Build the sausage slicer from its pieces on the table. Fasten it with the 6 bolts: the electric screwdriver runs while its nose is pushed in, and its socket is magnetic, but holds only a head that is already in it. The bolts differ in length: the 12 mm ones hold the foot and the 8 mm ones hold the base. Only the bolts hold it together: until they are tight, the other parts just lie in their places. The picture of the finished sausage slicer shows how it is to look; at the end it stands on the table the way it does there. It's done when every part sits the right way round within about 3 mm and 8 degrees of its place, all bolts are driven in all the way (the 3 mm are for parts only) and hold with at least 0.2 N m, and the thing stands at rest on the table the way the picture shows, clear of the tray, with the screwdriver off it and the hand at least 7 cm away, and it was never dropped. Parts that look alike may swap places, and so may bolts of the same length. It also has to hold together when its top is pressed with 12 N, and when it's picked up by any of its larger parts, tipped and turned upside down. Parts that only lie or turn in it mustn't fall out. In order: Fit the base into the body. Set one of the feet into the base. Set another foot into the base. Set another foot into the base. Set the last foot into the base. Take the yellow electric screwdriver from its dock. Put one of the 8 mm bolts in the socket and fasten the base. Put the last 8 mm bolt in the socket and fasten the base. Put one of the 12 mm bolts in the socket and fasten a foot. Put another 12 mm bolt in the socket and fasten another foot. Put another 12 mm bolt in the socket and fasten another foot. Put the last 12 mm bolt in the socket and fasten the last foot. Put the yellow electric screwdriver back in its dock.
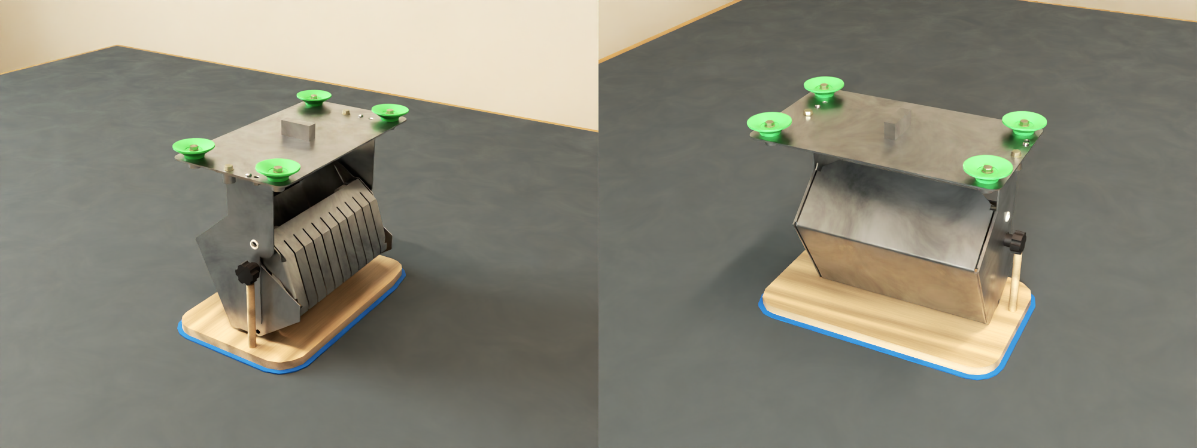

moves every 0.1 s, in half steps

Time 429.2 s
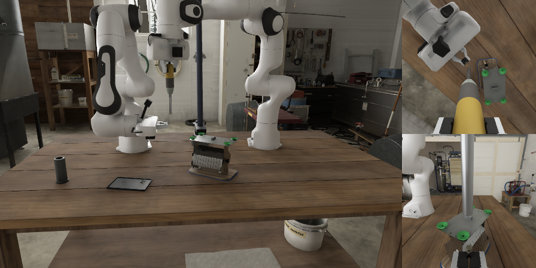C515 R469565520600500509509499400002e409459569 L471513521500600500560500580032e570460590

R524496504500500498500
R510498502
hold
hold
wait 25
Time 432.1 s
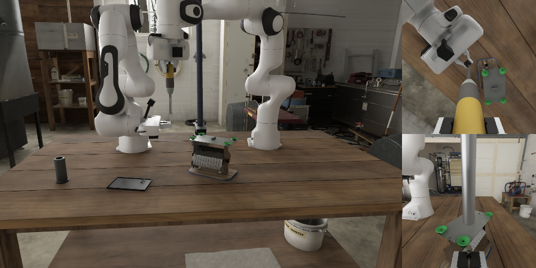C515 R472565521600499509509500400002e410459570 L471513521500600500560500580032e570460590

L500502500
L500510498
L500518498
L500524498
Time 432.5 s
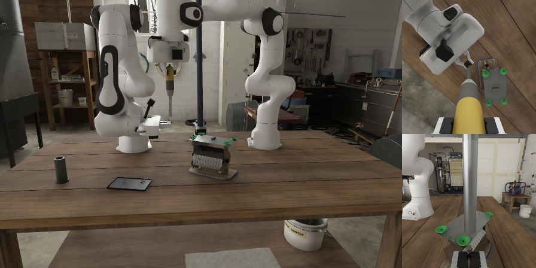C515 R472565521600499509509500400002e410459570 L471516520500600500560500580032e570460590

L500524500
L502518500
L502510500
L502506498
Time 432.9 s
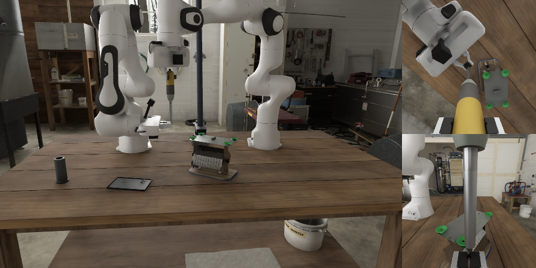C515 R472565521600499509509500400002e410459570 L471520520500600500560500580032e570460590

L500504500
L500502500
L498502500
hold
L496500497
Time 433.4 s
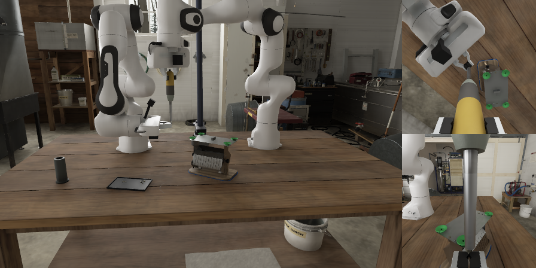C515 R472565521600499508508500400002e410459569 L471520520500600500560500580032e570460589

L496500499
R500498500499500504500 L498500500500498500500
R500498500500500512500 L500498500498490502500
R500498502499500518500 L500498500498478502500
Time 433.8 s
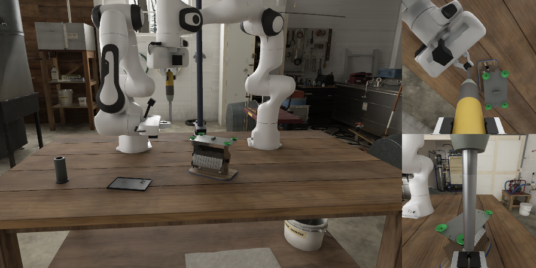C515 R472565521600501508508500400002e411458572 L471520520501600501559499581032e569461589

R500500502497500520500 L500500500500464502500
R498502502497500518500 L500502498500454502500
R498500502 L500500498498450502500
L498498500498450500500
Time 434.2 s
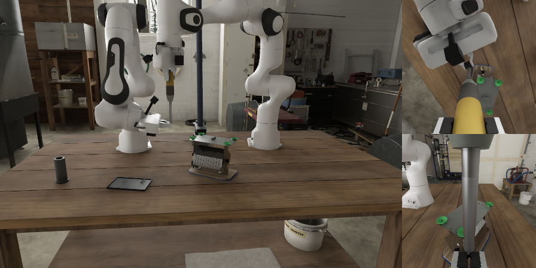C515 R471565521599514508508500400002e414455579 L471520520500600501533499594032e569461589

L498500500498450500500
L498500498498450500500
L500500498498450502500
L500500498498450502500
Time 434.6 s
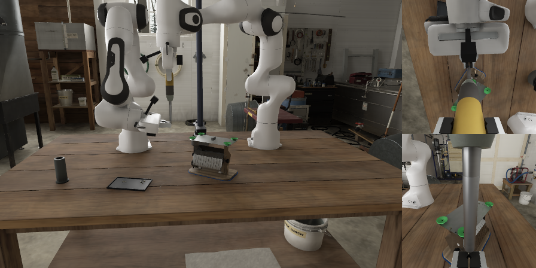C515 R471565521599514508508500400002e414455579 L471520520501600501495499600032e569461589

L500500498498452502500
L500500498498452500500
L500500498498450500500
L500500498498450500500
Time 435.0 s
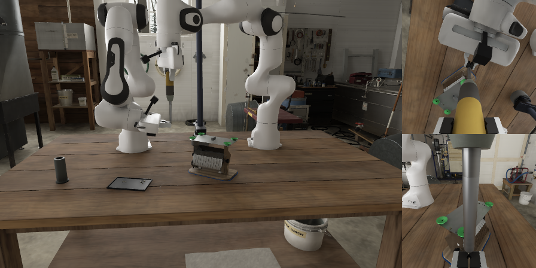C515 R471565521599514508508500400002e414455579 L471520520500600502454499589032e569461590

L500500498498448500500
L502500498498446502500
L500500500498446502500
L500500500496462499500
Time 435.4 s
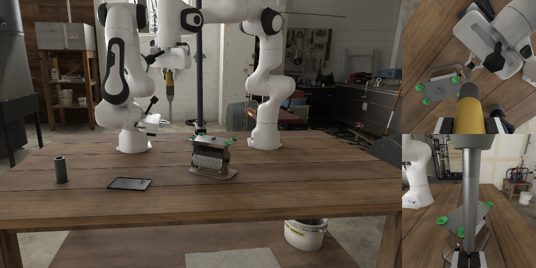C515 R471565521599514508508500400001e414455579 L471520520499600502422499563032e569460591

L498500500496500499500
L500500498498534500500
L500500498498546500500
L498500500498546500500
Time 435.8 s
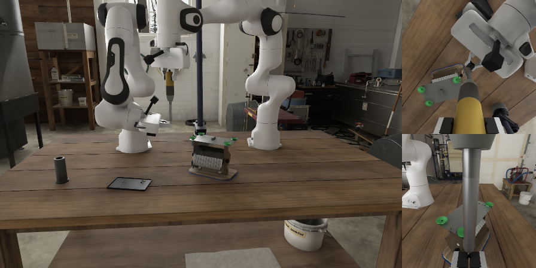C515 R471565521599514508508500400002e414455579 L471520520500600502429499571032e568461590

L498500500496546499500
L500502498498540502500
L500502498498520502500
hold
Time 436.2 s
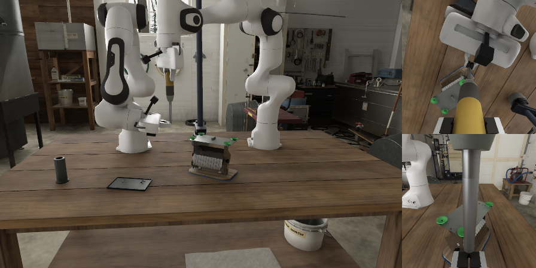C515 R471565521599514508508500400002e414455579 L471521520500600502454498589032e569461590

L498500500
hold
L500498498
R500500500500500500515
R500500500500500500506
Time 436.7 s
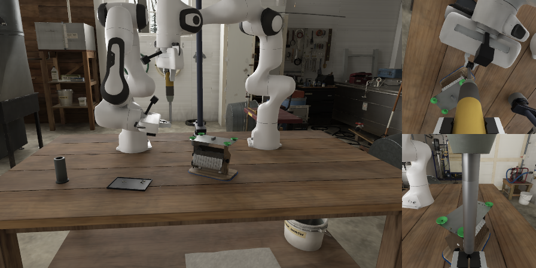C515 R471565521599514508509500400007e414455579 L471521520500600501454499589032e569461590

hold
R500500500500500500494 L500496502
R500500500500500502496 L500492502500502500500
L502486500
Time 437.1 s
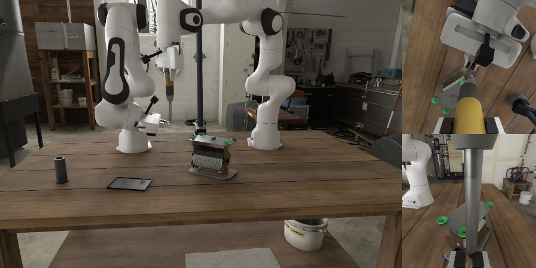C515 R471565521598515508509500400007e414455579 L471520520500600500455500589032e569460590

R500500500500500500500 L506482501
L510484502
L512490500
L508494501
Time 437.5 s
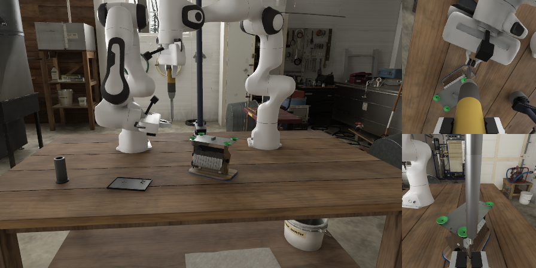C515 R471565521599515508509500400005e414455579 L473518520500600500455500589032e570460592

L504498501
hold
hold
hold
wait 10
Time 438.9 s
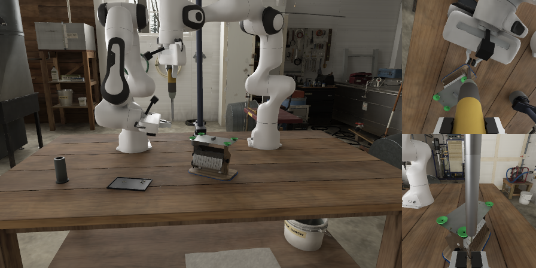C515 R471565521599515508509500400005e414455579 L473518520500600500455500589032e570459592

hold
hold
hold
hold
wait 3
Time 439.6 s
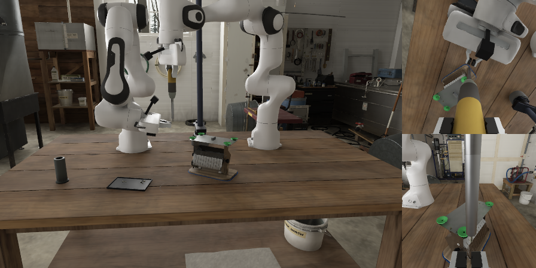C515 R471565521599515508509500400005e414455579 L473518520500600500455500589032e570459592

hold
hold
hold
hold
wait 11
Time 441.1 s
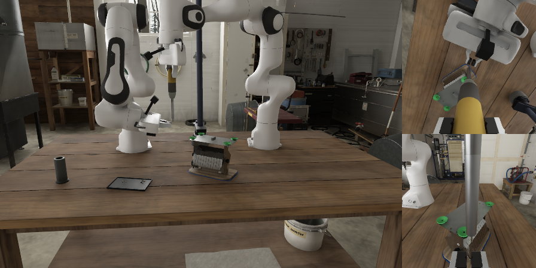C515 R471565521599515508509500400005e414455579 L473518520500600500455500589032e570459592

hold
hold
hold
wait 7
R490502500 L508494499
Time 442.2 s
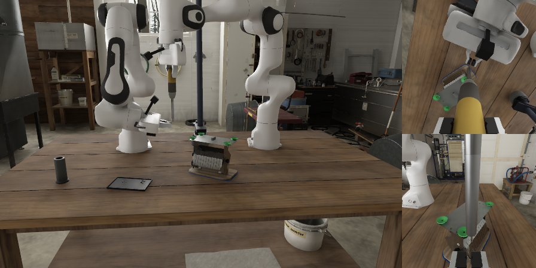C515 R471565521599515508509500400005e414455579 L473518520500600500455500589032e570459592

R476504500 L522488500
R459512493499500506500 L548492494
R443524487497500516500 L571502487
R437542476497500534500 L589516478
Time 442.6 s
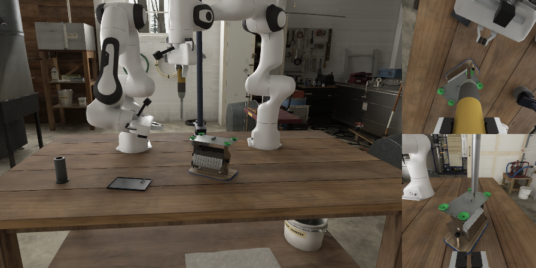C515 R463568520598520508508499400005e412456579 L482517519500600500455500589032e574457597

R437560465495498556504 L598522471
R438568459493492570500 L604526468
R440568458490482575500 L604526468
R451560464485466566500 L602524470
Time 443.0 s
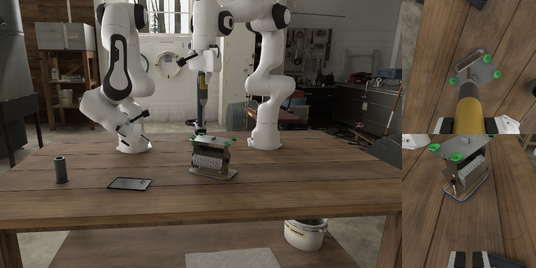C515 R448583511574566514519500402007e413456578 L507523512499600501455499589032e580454605

R464546470483448552500 L602520472
R475534478484434538500 L593520477
R482524485485426528500 L582526481
R485520492485422520500e493514466 L556530491
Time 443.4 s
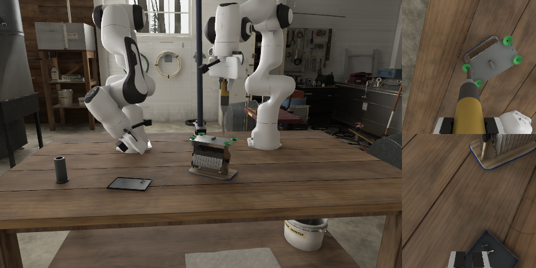C515 R442590507543583535563499423007e412458570 L525529507499600501455499589032e583453610

R487518494486422514500 L527528496
R487518492486422512500 L504518499
R487516490484422510500 L498508500
R485514490483424507500
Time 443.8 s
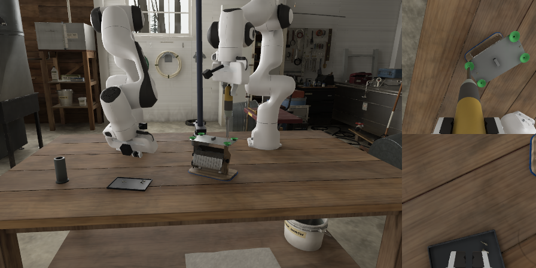C515 R439594505514590542596499471007e412461564 L527533507500600500455500589032e584453610

R485514490483424505500 L500498500
R485516490482424501500
R485516490482422499500
R486514488482422497500
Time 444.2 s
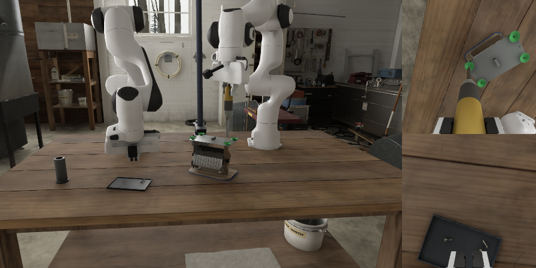C515 R436597503492595531596499528007e413461564 L527532507500600500455499589032e584453610

R488512486483424495500
R488514488483424491500
R488514488485424490500
R487516490488424488500
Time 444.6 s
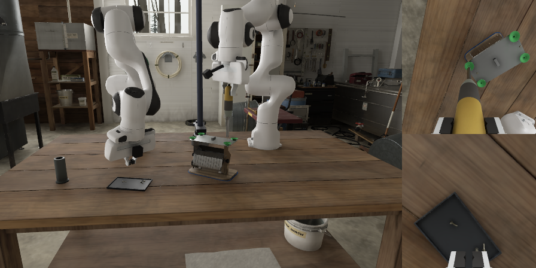C515 R433600500486598513565499576007e413461564 L527532507500600500455499589032e584453610

R487518490488424486500
R487518490490424484500
R487516490495426483500
R489518490497430483500
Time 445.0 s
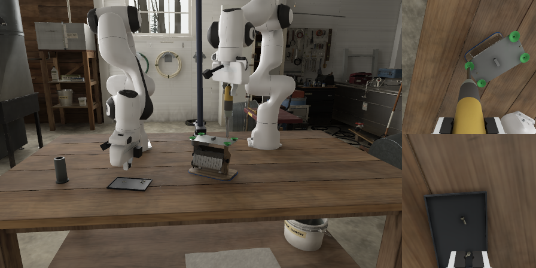C515 R430604498494600502513499599007e409462562 L527532507500600500455499589032e584453610

R491524490498436486500
R495530491500454490500
R497534495499480494500
R498526500500496498500
